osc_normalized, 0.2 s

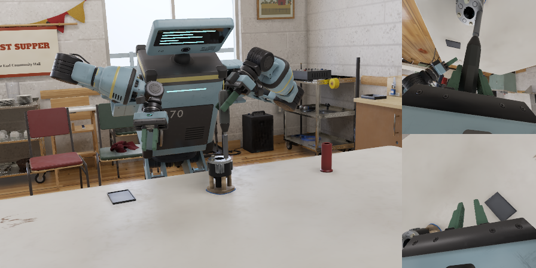R 511 -235 937, 58 -24 -78, -40 -91 -2, 23. L 568 5 1056, 5 -71 -70, 100 6 1, 32. Base. Camera 1865 -479 1247, -94 29 -20, 31 95 -5

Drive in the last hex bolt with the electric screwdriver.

[0.000, 0.000, 0.000, 0.000, 0.000, 0.000, 0.57, 0.002, 0.001, -0.008, 0.000, 0.000, 0.000, 1.00, 0.000, 0.000, 0.000]
